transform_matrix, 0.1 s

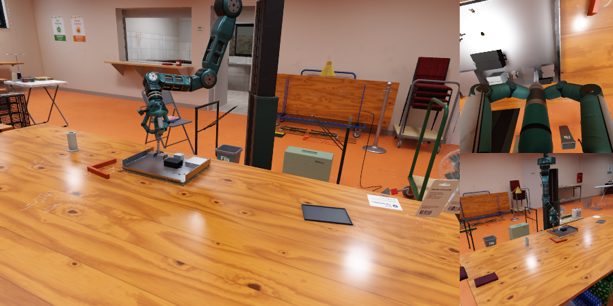R 395 203 123, -1 -1 -100, 36 -93 1, 24, tips 0 -21 135, 18 10 134, -17 10 133. Base. Camera 231 1474 494, -12 -93 -34, -99 11 5
matrix: 0.931 0.365 -0.012 0.395 0.365 -0.931 -0.013 0.203 -0.015 0.007 -1.000 0.123; gripper: 0.024; thumb: 0.000 -0.021 0.135; index: 0.018 0.010 0.134; middle: -0.017 0.010 0.133
base: 0.000 0.000 0.000

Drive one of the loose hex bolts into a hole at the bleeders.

matrix: 0.931 0.364 -0.014 0.396 0.364 -0.931 -0.012 0.205 -0.018 0.006 -1.000 0.123; gripper: 0.010; thumb: 0.001 -0.008 0.125; index: 0.005 -0.005 0.122; middle: -0.006 0.005 0.126
